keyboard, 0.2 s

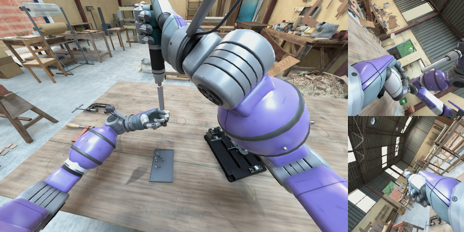R -99 4 279, -97 -14 18, 20 -13 97, 0, tips 54 100 78, 22 35 61, 5 32 59, -12 29 55. L -31 271 264, 66 -25 -71, -72 6 -69, 0, tips 17 -40 106, 19 -55 107, 7 -45 64, -10 -43 56. Base. Head 10 42. Camera 515, 0 67 74, 100 0 0

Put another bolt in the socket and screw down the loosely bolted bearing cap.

L> r14 e6 l2 thumb 1 0 0
